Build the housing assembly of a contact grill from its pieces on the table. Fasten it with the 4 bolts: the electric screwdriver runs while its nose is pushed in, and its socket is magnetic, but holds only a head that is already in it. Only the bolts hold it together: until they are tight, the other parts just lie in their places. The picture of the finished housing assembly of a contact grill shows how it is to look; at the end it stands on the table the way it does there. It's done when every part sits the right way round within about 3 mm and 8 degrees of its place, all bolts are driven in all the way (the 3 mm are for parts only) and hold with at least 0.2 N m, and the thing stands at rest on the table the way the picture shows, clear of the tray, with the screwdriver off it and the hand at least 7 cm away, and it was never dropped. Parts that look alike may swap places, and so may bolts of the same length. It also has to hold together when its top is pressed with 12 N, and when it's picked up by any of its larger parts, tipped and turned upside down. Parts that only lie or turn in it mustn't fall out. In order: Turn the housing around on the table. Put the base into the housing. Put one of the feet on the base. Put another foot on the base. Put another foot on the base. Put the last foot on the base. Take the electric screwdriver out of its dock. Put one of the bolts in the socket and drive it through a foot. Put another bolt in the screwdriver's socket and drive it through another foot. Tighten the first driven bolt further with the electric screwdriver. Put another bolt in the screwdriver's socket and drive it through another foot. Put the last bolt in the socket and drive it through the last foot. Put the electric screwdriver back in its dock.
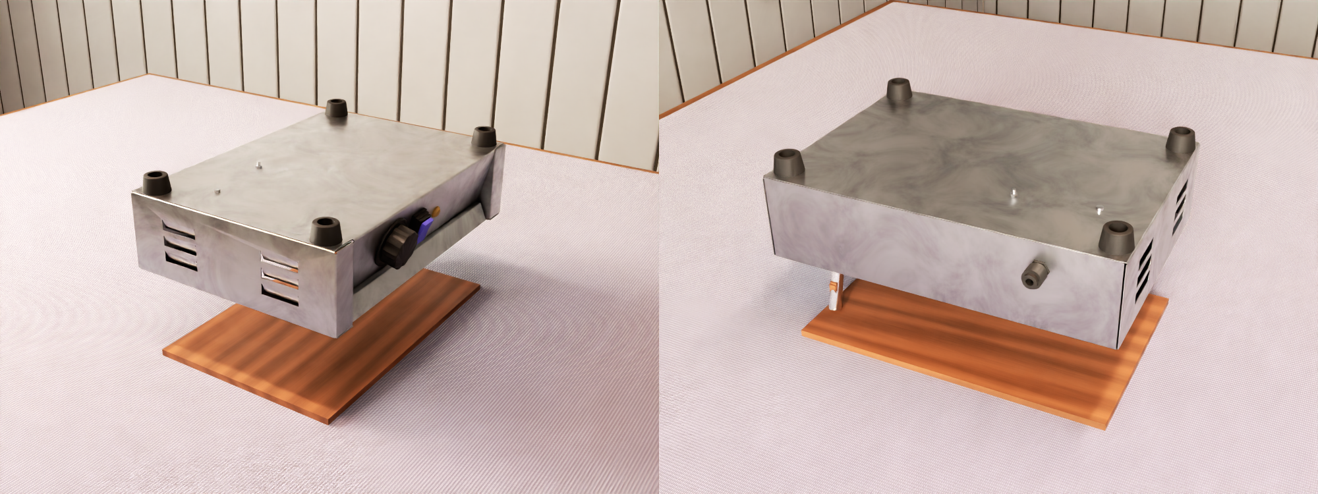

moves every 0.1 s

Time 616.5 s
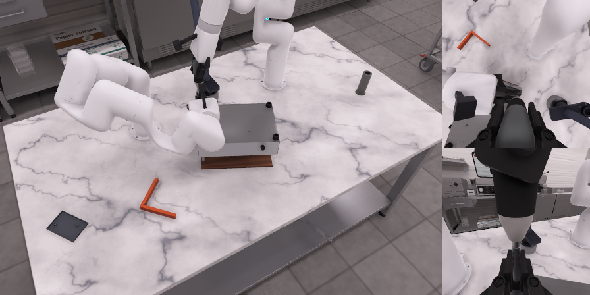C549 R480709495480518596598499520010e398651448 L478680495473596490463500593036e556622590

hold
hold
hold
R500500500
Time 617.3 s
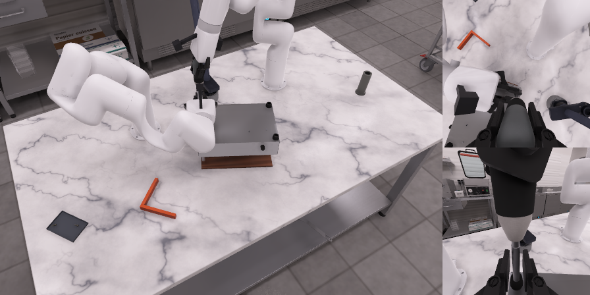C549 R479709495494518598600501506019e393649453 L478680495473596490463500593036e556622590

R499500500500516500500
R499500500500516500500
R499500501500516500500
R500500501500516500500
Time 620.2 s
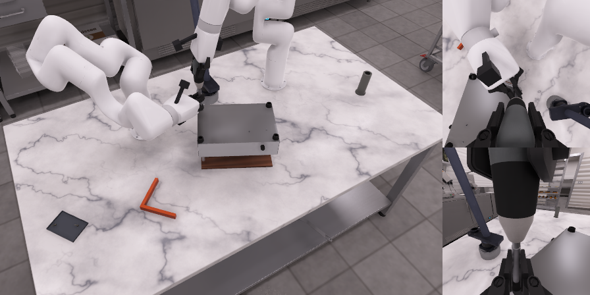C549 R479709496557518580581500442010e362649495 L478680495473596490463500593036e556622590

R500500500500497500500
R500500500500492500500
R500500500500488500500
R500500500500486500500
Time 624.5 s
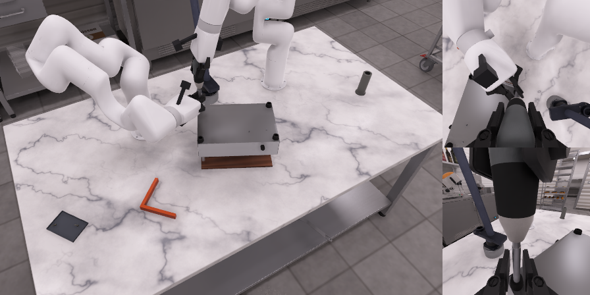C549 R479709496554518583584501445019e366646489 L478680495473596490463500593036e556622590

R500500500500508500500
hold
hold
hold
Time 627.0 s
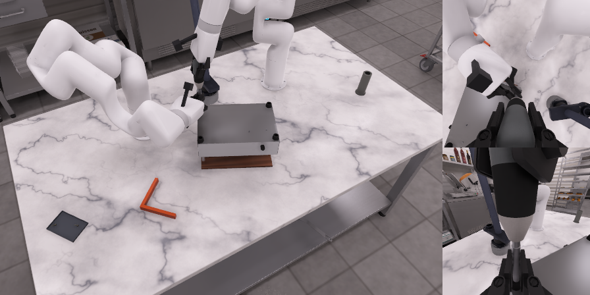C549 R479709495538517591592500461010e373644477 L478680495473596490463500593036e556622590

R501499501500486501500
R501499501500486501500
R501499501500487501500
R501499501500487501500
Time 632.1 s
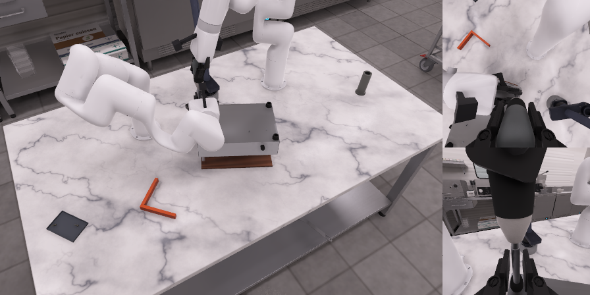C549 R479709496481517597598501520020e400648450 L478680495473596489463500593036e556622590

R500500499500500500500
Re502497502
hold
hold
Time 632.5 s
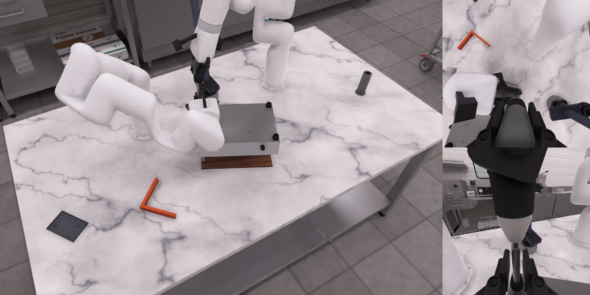C549 R479709496481517597598501520020e400648451 L478680495473596490463500593036e556622590

hold
hold
hold
hold
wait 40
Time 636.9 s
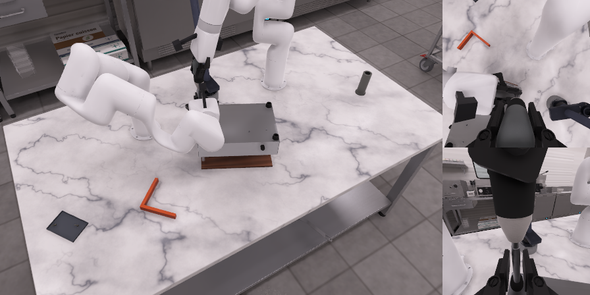C549 R479709496481517597598501520020e400648451 L478680495473596490463500593036e556622590

hold
R500500499500500500511
R501499496
R502497490
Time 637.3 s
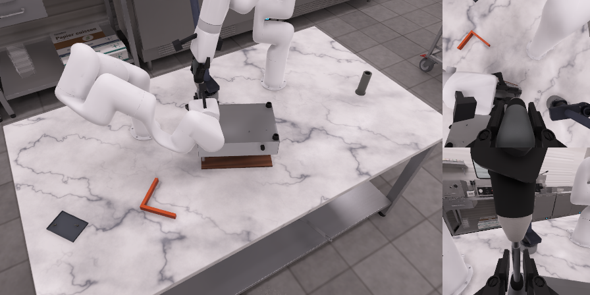C549 R480709495481517597598501520024e400648451 L478680495473596490463500593036e556622590

R503495484
R504494479
R504493477
R504494479
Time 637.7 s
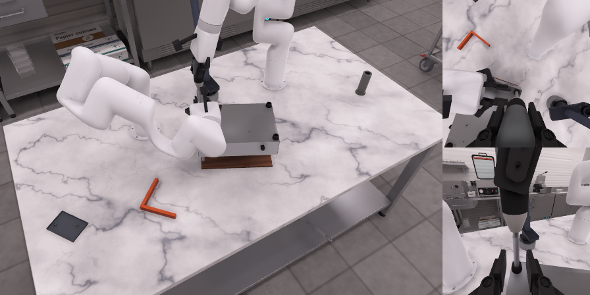C549 R481706486481518597598501519031e401650448 L478680495473596489463500593036e556622590

R502495486
R501496491
hold
hold
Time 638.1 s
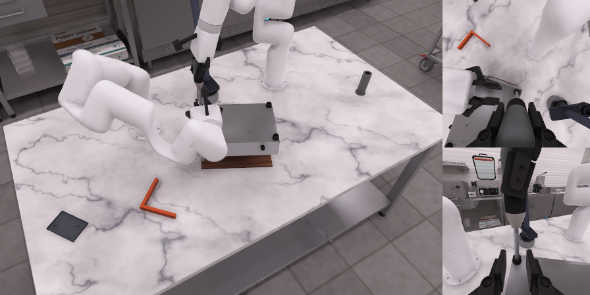C549 R482705482481518597598501519030e402651447 L478680495473596489463500593036e556622590

hold
hold
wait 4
L500497501
L500494501
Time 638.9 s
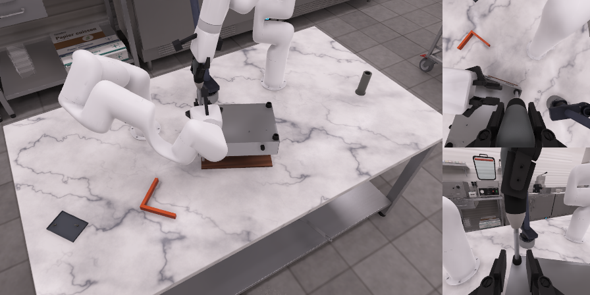C549 R482705482481517597598501519031e402651447 L478680495473596489463500593036e556622590

L500492501
L500492500
L501497500
L500497500
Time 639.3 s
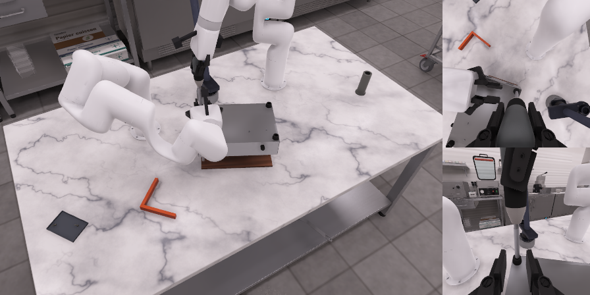C549 R482705482481517597598501519031e402651447 L478678495473596490463500593036e556622590

L500496500
L500497500
L500497500
L500496500
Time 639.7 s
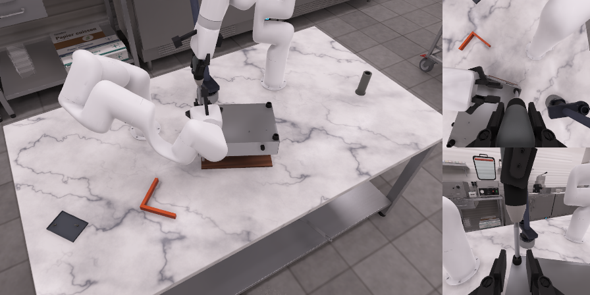C549 R482705482481517597598501519031e402651447 L478677495473596490463500593036e556622590

L500495500
L501495500
L500493500
L500493500
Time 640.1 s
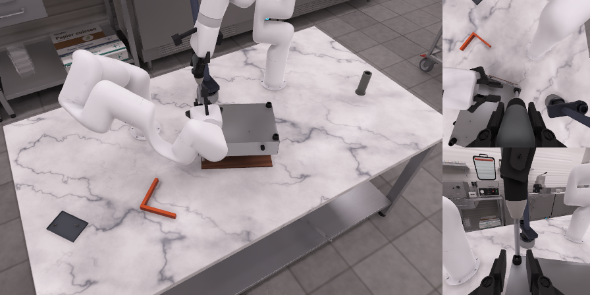C549 R482705482481517597598501519031e402651447 L478675495473596490463500593036e556622590

L500493500
L501494500
hold
L500498500
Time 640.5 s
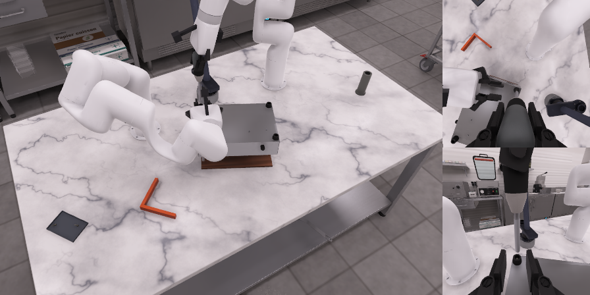C549 R482705482481517597598501519031e402651447 L478673495473596489463500593036e556622590

hold
hold
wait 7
R500500500499500500500 L500498500
R500499499498501500500 L500495500
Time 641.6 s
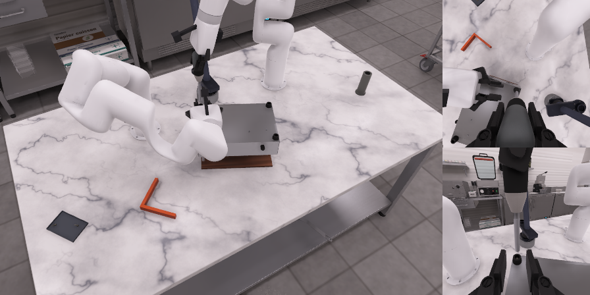C549 R482705482481518596598501519031e402651447 L478673495473596490463500593036e556622590

R501497499495503499500e497489511 L500491500
R502495498492505499500 L500489499
R502494499489507499500 L500490499
R501494499487508499500 L503493499500498500500
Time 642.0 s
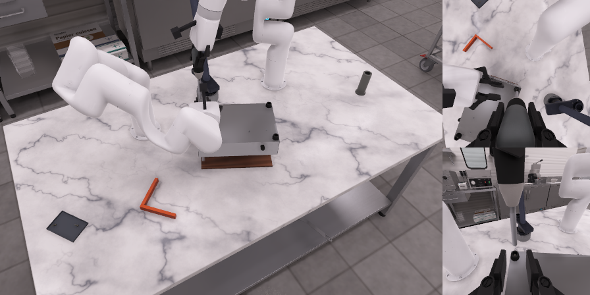C549 R483703481489531594599502511030e399645454 L478669495473596490463500593036e556622589

R501494501485509499500 L509494499500495500500
R500494502485509499500 L519492498500490500500
R500495504485509500500 L528491497500487500500
R500496506484509501500 L537491497500484500500
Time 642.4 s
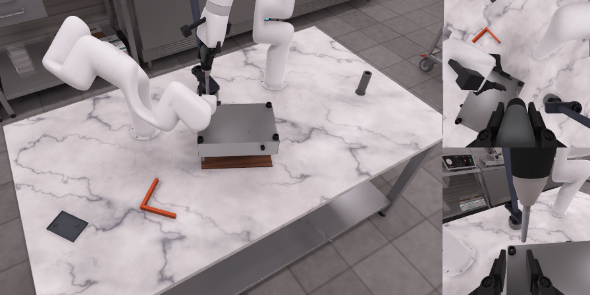C549 R483700483501552585600502497030e391637469 L488666494475596485448500586036e557622594

R500497507484509501500 L542493498500483500500
R499499508485509501500 L544494497500483500500
R498500509485509502500 L548494495500482500500
R498501508485509502500 L548494494500482499500
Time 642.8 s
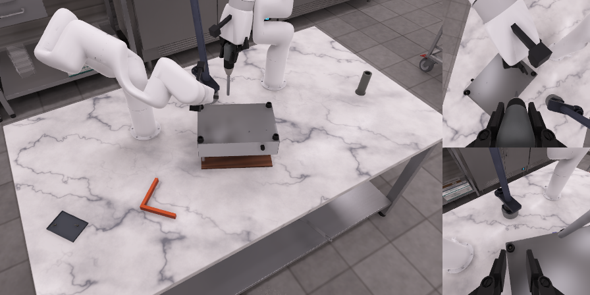C549 R482700486510570570599502483030e380637482 L507664493480596479427500569036e558624604

R499501508485509503512 L549495494500482499500
R499502509485509504500 L552494494500482500500
R498503510485510504500 L556495495500481500500
R498504509485510504500 L554495497500482500500
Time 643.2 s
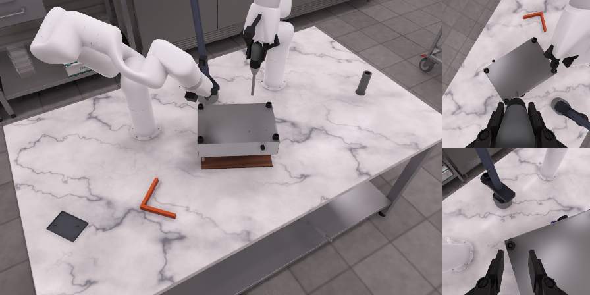C549 R481701490515585551595502469042e372640491 L530662491486596474412500547036e557626610

R498505509485509505500 L551494498500482499500
R497506508485509506500 L553494497500482499500
R497506507486509506500 L551494497500483500500
R498506507486509506500 L550494496500482500500
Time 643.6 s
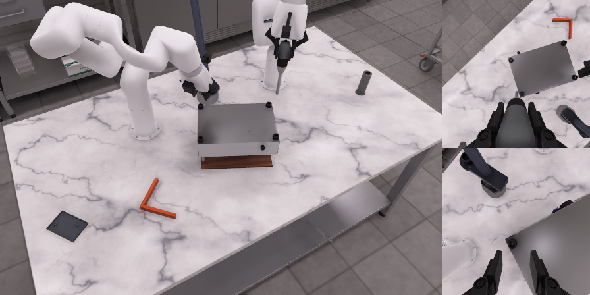C549 R480704493513595529590501456042e368642499 L552660490494596472402500522036e555627612

R498507507486509507500 L546496495500482499500
R498508506487509508500 L543498494500482499500
R498509505488509508500 L540499495500483500500
R498508503489508507500 L533498496500485500500
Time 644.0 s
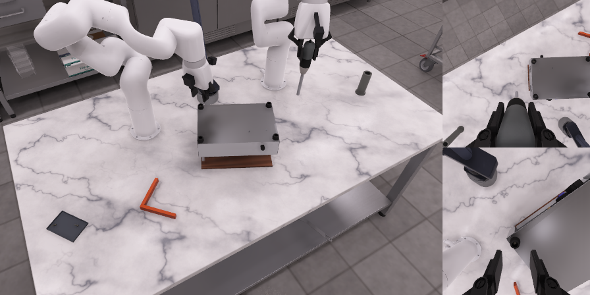C549 R480707495506599511584501445042e370640504 L569659488501596471400500499036e553626609

R498507503490506506500 L527499497500488500500
R499505502493504504500 L517499498500492500500
R500503501496503503500 L510499499500495499500
L503499499500498499500
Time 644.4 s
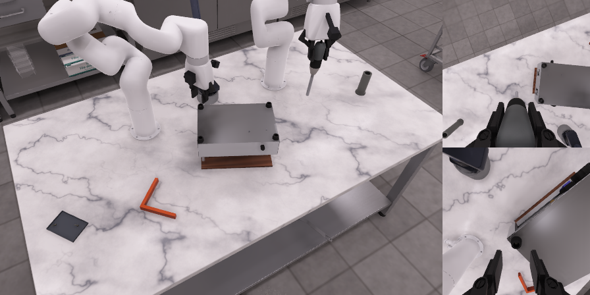C549 R479709496500600500579500439042e373638507 L577659488505596472401500485036e552626607

hold
hold
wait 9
R500500500500500500490
R500503500
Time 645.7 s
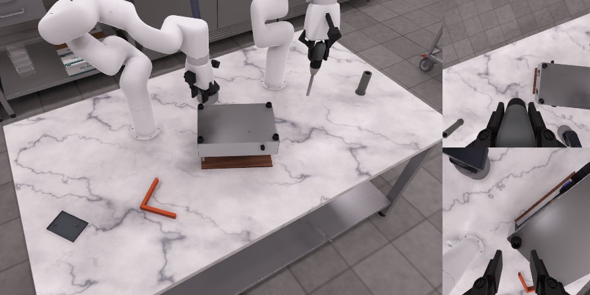C549 R479709496500600500579500439042e373637507 L577659487505596472401501485036e552625607

R500506500
R500512500
R501515500
R500517500
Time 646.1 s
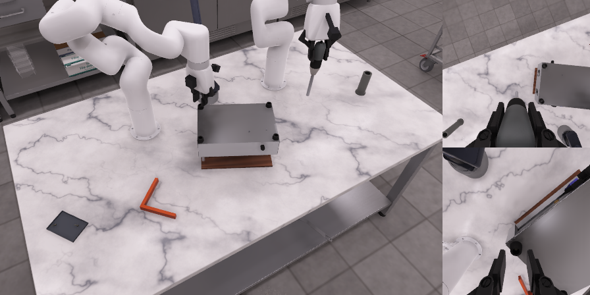C549 R479715496499600500579501439032e374637507 L577659487505596472401501485036e552625607

R500514500
R500510500
R500507500
R500504500
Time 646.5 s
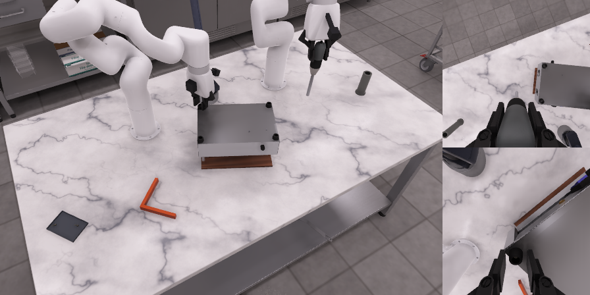C549 R479719496500600500579500439033e375636507 L577659487505596472401501485036e552625607

hold
hold
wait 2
R500500500500500500468
hold
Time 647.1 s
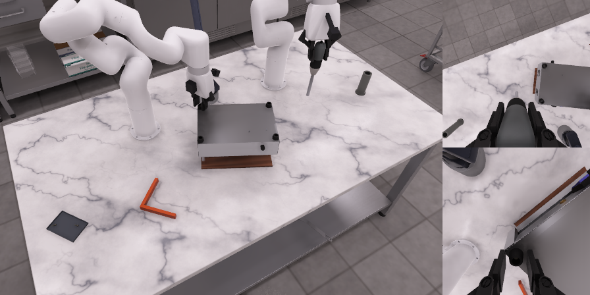C549 R479719496500600500579500439032e375636507 L577659487505596472401501485036e552625607

hold
hold
hold
hold
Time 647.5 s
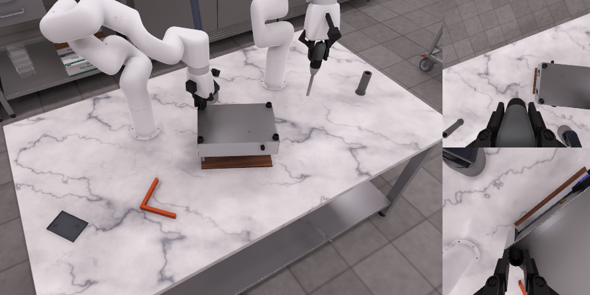C549 R479719496499600500579500439021e375636507 L577659487505596472401501485036e552625607

hold
hold
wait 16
R500500499500497500500
R500500500500491500500
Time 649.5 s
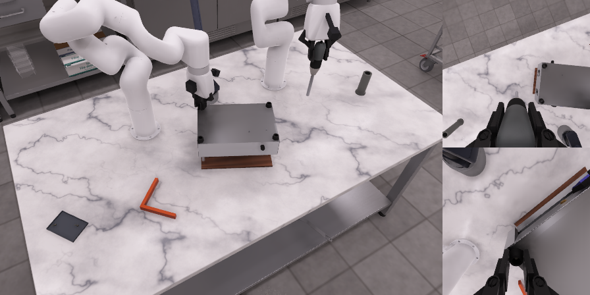C549 R479719496499600500580500439021e375636507 L577659487505596472401501485036e552625607

R500500500500501500500
hold
hold
hold
hold
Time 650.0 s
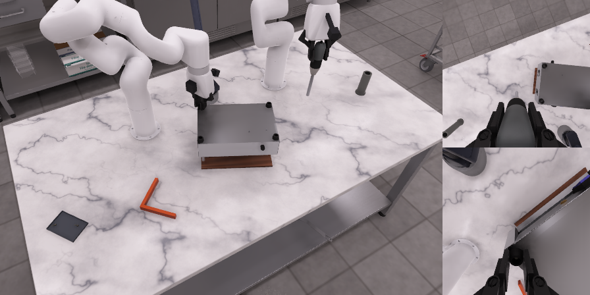C549 R479719496499600500580501440021e375636507 L577659487505596472401501485036e552625607

R500500500500500500514
R500500500500500500512
hold
hold
hold
